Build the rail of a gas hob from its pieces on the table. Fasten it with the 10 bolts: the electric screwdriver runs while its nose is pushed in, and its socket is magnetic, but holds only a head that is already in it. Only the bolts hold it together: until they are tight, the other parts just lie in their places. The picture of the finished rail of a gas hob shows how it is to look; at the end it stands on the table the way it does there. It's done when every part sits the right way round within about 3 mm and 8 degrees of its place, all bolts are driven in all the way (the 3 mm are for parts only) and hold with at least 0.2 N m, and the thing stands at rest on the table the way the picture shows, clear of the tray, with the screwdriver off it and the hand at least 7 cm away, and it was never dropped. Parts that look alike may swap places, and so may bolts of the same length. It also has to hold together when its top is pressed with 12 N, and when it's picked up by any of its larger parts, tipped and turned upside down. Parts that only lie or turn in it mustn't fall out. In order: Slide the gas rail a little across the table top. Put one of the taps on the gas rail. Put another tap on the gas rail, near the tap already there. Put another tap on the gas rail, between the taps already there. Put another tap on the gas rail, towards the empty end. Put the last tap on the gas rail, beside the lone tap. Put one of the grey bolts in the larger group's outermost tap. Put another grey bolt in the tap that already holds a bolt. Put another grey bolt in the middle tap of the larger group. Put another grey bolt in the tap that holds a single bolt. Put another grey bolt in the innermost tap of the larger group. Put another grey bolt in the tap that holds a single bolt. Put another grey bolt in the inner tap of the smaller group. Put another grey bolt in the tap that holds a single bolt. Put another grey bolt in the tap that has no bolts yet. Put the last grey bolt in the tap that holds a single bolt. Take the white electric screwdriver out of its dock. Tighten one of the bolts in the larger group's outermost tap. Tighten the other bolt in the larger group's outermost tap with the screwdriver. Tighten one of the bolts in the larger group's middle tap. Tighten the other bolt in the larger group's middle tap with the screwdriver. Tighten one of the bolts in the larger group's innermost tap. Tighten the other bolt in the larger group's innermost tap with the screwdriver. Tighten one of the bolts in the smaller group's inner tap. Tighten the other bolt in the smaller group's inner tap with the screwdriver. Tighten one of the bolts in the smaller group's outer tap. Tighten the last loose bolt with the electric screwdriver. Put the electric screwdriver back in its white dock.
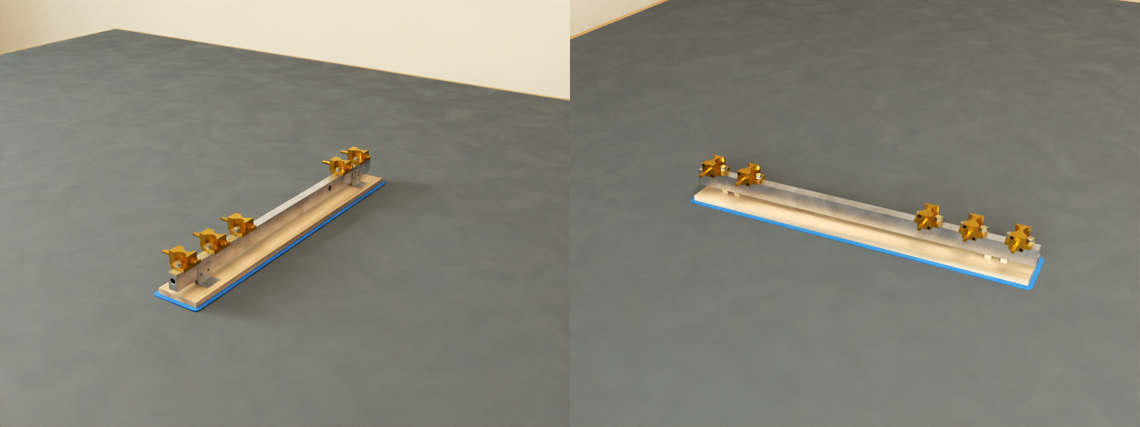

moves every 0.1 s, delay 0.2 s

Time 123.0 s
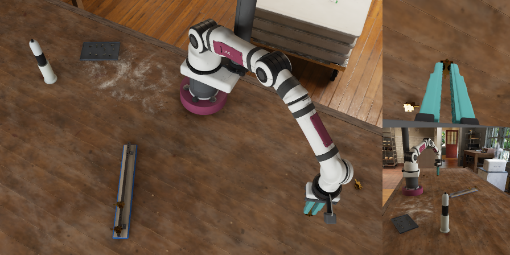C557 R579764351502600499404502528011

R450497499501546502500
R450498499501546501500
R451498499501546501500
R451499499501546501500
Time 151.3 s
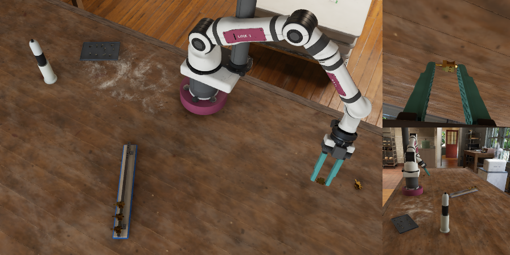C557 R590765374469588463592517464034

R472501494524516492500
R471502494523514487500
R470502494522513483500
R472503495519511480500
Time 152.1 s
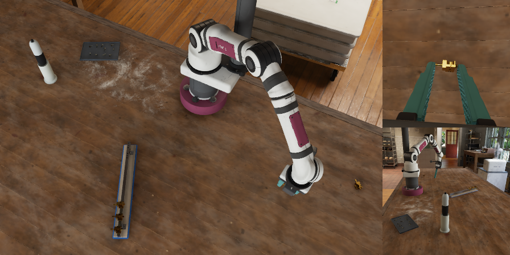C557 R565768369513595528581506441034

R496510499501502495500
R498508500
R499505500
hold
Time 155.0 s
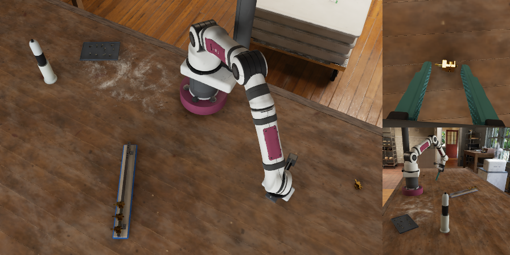C557 R563772369521593530579502439046

R499484499501498505500
R500484499501497511500
R501486501501496517500
R501490502499497523500
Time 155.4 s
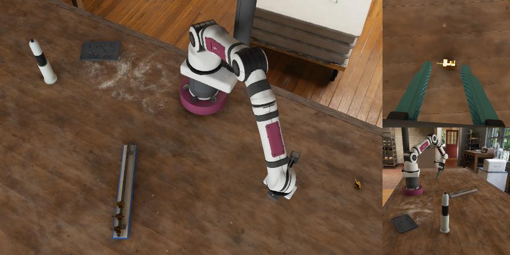C557 R563766369515594531580507441046

R502492502496497527500
R502493503491498529500
R502494503486500529500
R503496503480500528500
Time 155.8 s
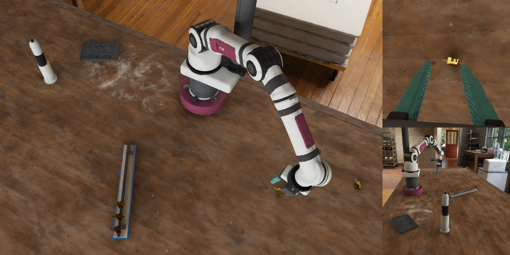C557 R564762370479594527575533443046

R503498503476500525500
R502501502473498521500
R501503502471494517500
R502505502471491511500
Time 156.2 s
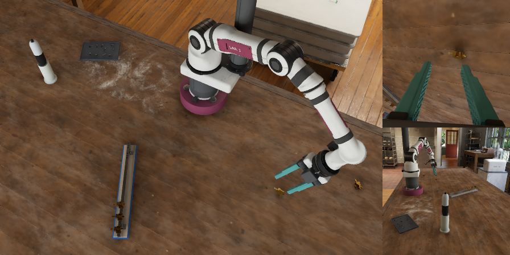C557 R565760371443582498560540430046

R503506502472488506500
R502507502476486501500
R501508502480485497500
R500509500486487496500
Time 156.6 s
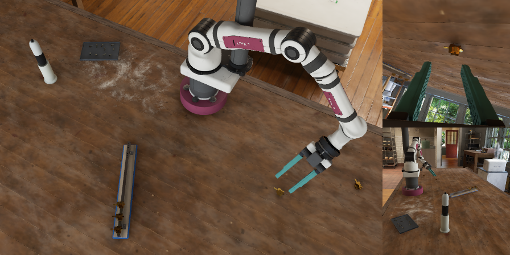C557 R566763372438562452569514429046

R499509499492491496500
R498508498497496497500
R498506498
R499503499500500499500
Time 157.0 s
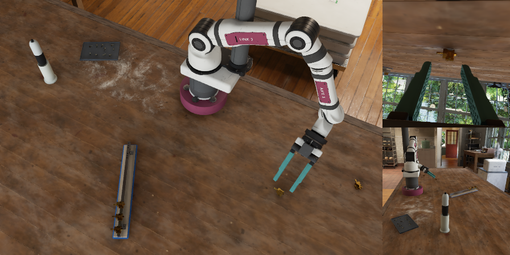C557 R565767372449557436579501438046

hold
hold
hold
hold
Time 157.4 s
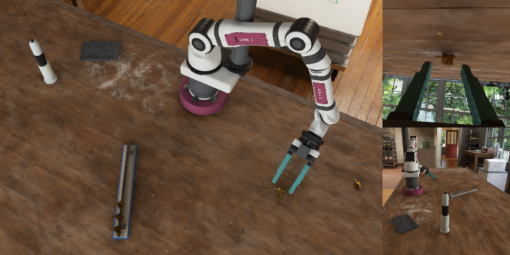C557 R565768371450557435579500438046

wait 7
R499502499
R499504499
R499506499
R498508498500499500500
R497508497
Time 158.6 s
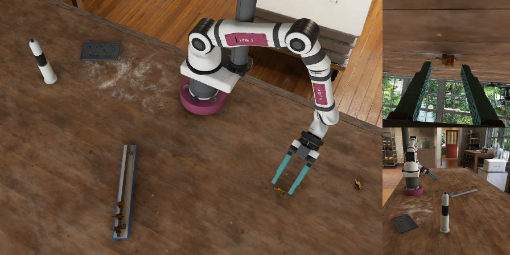C557 R565769371449557435579500438046

R498505497
R499502498500500500500
hold
hold
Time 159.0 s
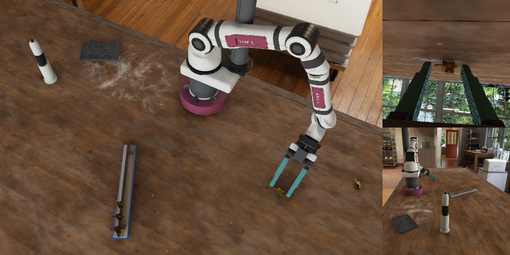C557 R564772370450557435579500439046

R500500500500500500460
R500500500500500500460
R500500500500500500460
R500500500500500500490
R500500500500500500490
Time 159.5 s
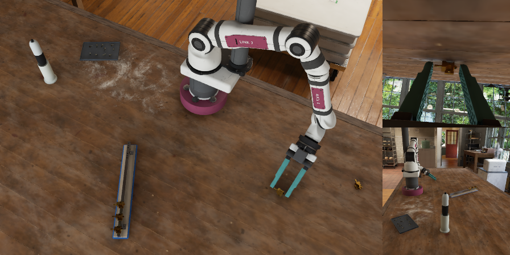C557 R564772370450557435579500439034

R500500500500500500490
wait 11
R500497500
R500494500
R497491502501501501500
R492487503503503503500
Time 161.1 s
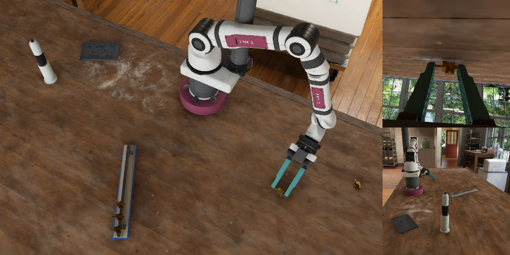C557 R564770370450557435579500439034

R483488505508505507500
R474490508513509511500
R464495510519512513500
R457499511525513513500
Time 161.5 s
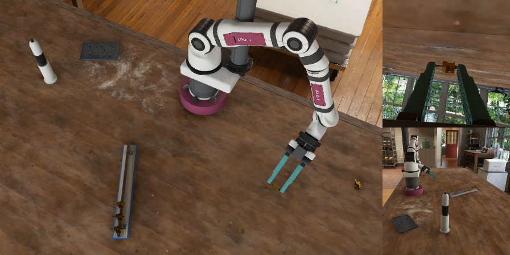C557 R557765372440559446574515434034

R453501512528513510500
R452501514530513506500
R452501515531513502500
R452500515531513497500
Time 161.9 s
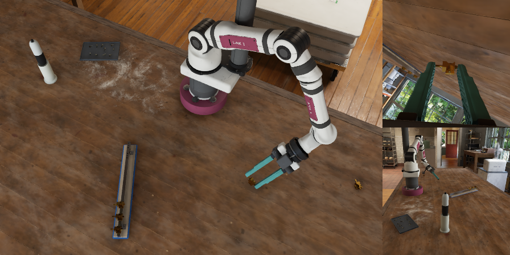C557 R537765377424564484557552436034

R452500515530512492500
R451500515529510488500
R451501513527509484500
R451502512524509480500
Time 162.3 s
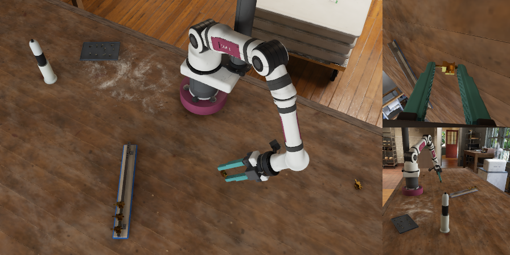C557 R516765383433569527555571455034

R452503512520508477500
R453502513517507474500
R453501514512507471500
R453501515508506469500
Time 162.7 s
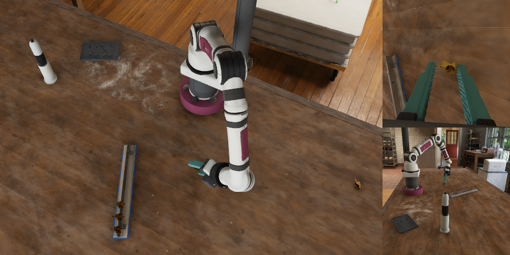C557 R495766389465574557574560468034

R455501514503505469500
R456502512499504470500
R462506510496503475500
R471509508495502482500
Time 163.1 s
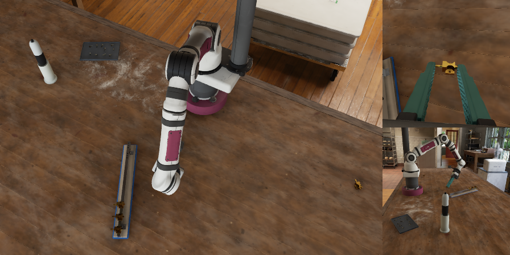C557 R475767395507577563591521464034

R481510505496501489500
R491511503
R497508501499500499500
hold
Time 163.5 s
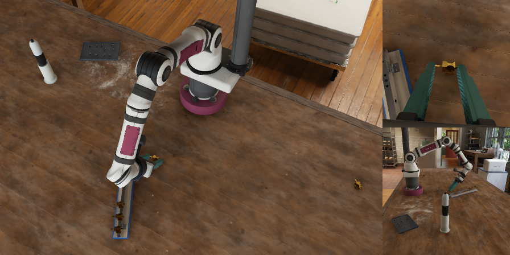C557 R467771397523578558592502461034

R500501499
hold
R500500500
hold
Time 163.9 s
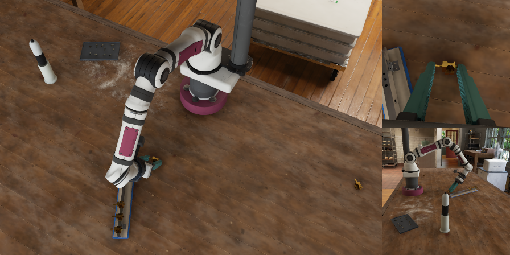C557 R467772397524578558592501461034

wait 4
R500500500500500500514
R500500500500500500512
hold
hold
hold
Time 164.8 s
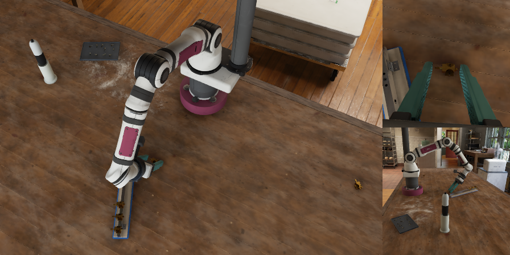C557 R467772397524578558592501461046

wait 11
R500499500
R499496500
R498492499499498499500
R499487498497494497500
R500484498492488494479
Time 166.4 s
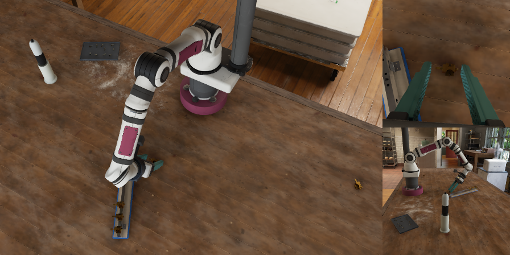C557 R466770397523578558592500462046

R500487498486478490500
R500491498481469488500
R501494499477463487500
R502497501475459488500
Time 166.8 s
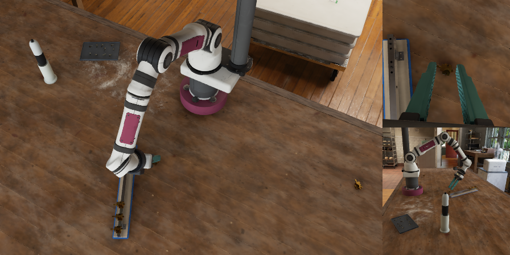C557 R466765396518586548598483495025

R502498502476457491500
R502499501477457495500
R502500500478459499500
R502501500481464501500
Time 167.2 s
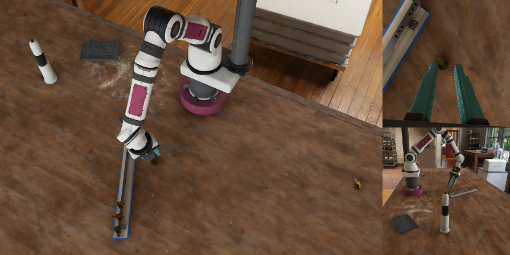C557 R467764396508597521577480561025

R501504500486472503500
R500507500491480503500
R500508500495490502500
R501506501498497501500
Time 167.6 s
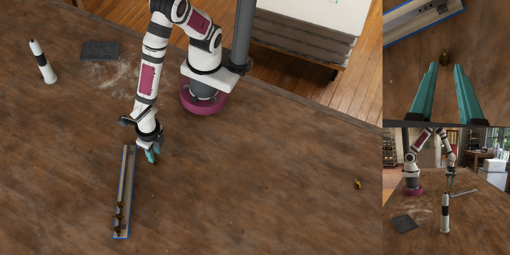C557 R468766396500600501542499591025

R500503500500499500500
hold
R500500500
hold
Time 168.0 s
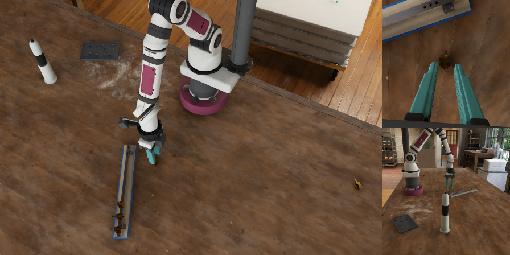C557 R468768396500600499539501592025

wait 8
R500501499
R500503499
R500506499
R499509499
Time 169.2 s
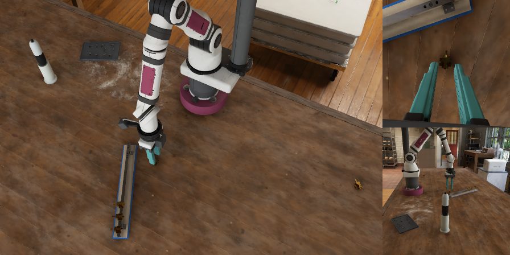C557 R468768396500600500539500592025

R499509499
R500506500
R500503500
hold
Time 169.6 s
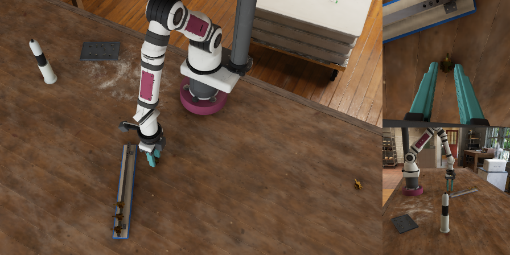C557 R468772396500600500540500592025

hold
R500500500500500500475
hold
hold
hold
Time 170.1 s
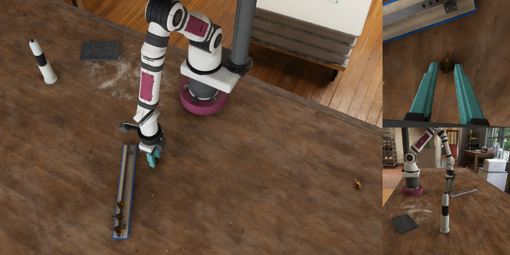C557 R468772396500600500539500592018

hold
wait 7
R500497500
R499494500
R496489500500499500500
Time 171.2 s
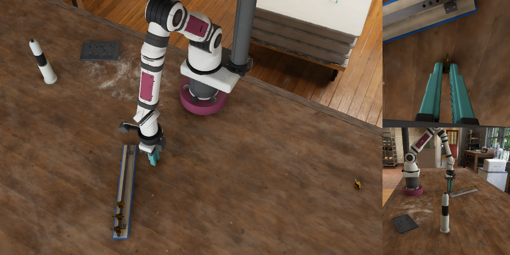C557 R468772396500600500540500592011

R493484501500497500500
R485482502500492500500
R476481503500487500500
R469483504500484501500
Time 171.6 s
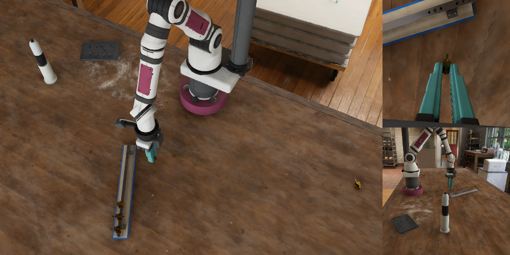C557 R464765396500600499534501594011

R465486505500482501500
R468491504501483501500
R475496503501486501500
R484500502500492501500
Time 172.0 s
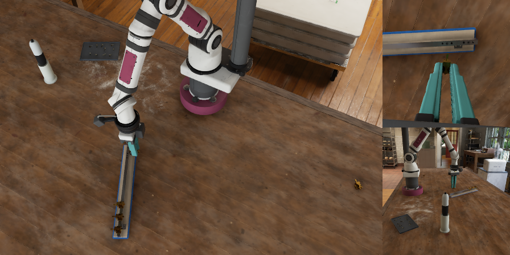C557 R451759398501600499509501600011

R492503501500496501500
hold
hold
R500500500
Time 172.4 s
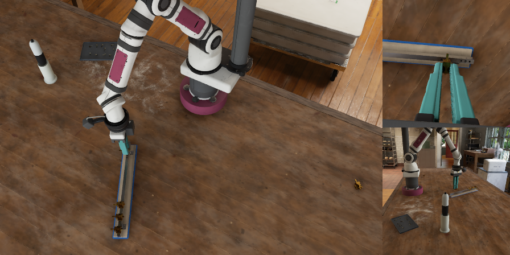C557 R446760399500600499501501600011

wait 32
R500501500
R500503500
R499505500
R499509500501500500500
R500510500
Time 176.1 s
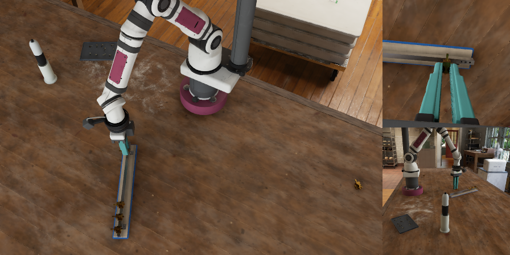C557 R446760399500600499501501600011

R500508500
R500506500
R500505499
R500504499
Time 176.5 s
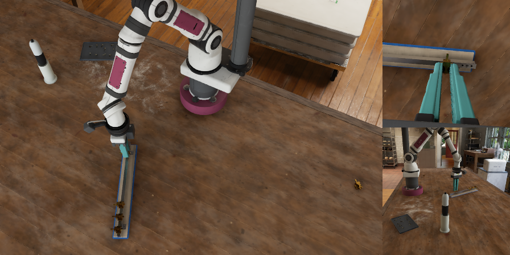C557 R446764399500600500501500600011

R500503499
R500503499
hold
R500503500500500500500
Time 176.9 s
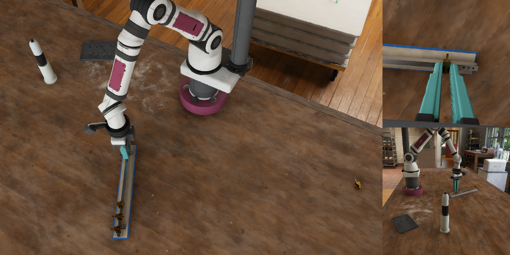C557 R446766398500600501501499600011

hold
hold
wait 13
R500503500502500500500
R500503500503500500500
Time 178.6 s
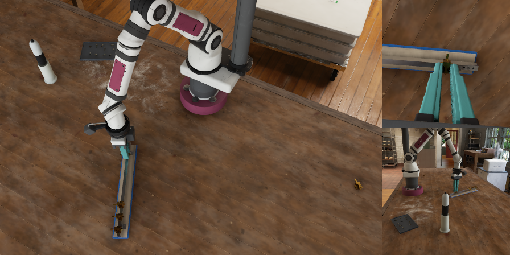C557 R446766398500600501501499600011

R500503500503500499500
R500503501502500499500
hold
R501503502501500500500
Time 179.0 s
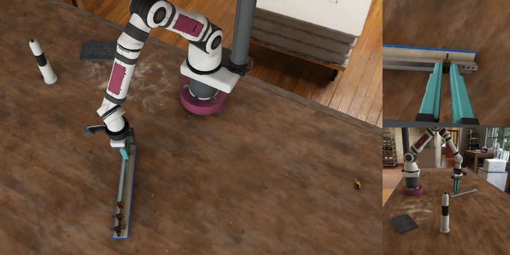C557 R446766398501600505501495600011

hold
hold
R500504503499500500500
R500504503498500500500
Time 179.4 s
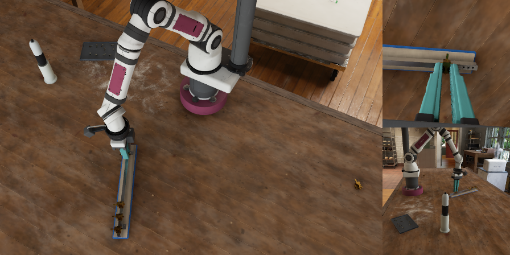C557 R446766398500600505501495600011

R500504502498501500500
R500504502499500500500
R500504501499500501500
R500504500
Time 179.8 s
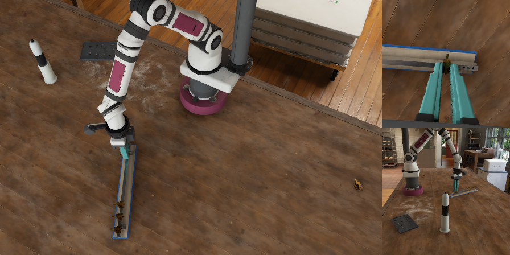C557 R446766398500600501501499600011

hold
hold
hold
hold
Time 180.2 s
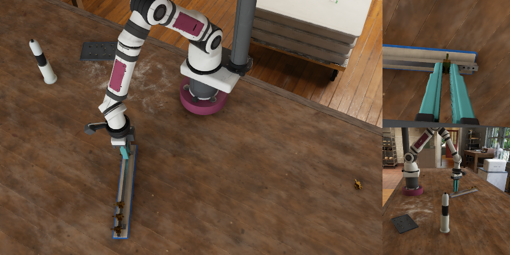C557 R446766398500600501501499600011

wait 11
R499504500501500499500
R499503501503500499500
R500503501503500499500
R500503501503500499500
hold
R501502502
